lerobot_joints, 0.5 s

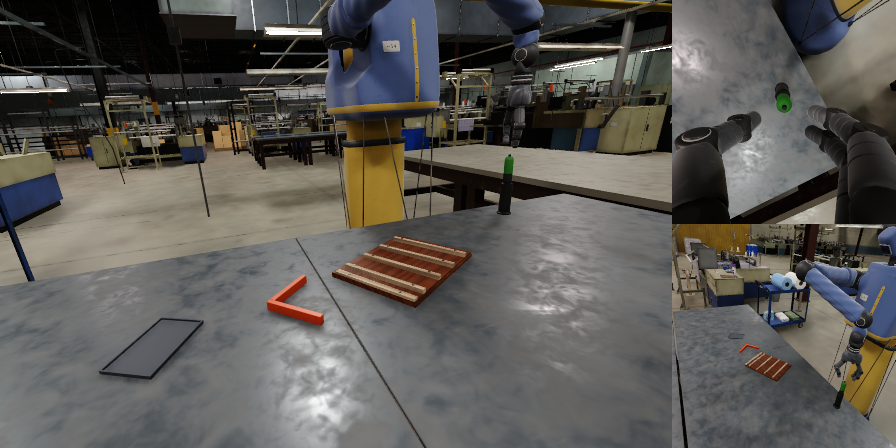R joints 100 -6 -110 109 -66 5 60, 502 243 268, -4 1 -100, -81 59 4, 60, tips 0 -42 176, 15 40 178, -15 40 178. Torso joints 860. Base. Camera 1408 -690 374, -91 27 -31, 30 95 -6
{"j1.pos": 100.1, "j2.pos": -6.1, "j3.pos": -109.7, "j4.pos": 108.9, "j5.pos": -66.0, "j6.pos": 4.6, "j7.pos": 59.9, "grip.pos": 39, "thumb_x.pos": 0.0, "thumb_y.pos": -41.8, "thumb_z.pos": 176.4, "index_x.pos": 15.2, "index_y.pos": 40.2, "index_z.pos": 178.2, "middle_x.pos": -15.2, "middle_y.pos": 40.4, "middle_z.pos": 177.6, "t1.pos": 860.2, "forward.pos": 0.0, "left.pos": 0.0, "turn_left.pos": 0.0}

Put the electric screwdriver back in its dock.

{"done": true}
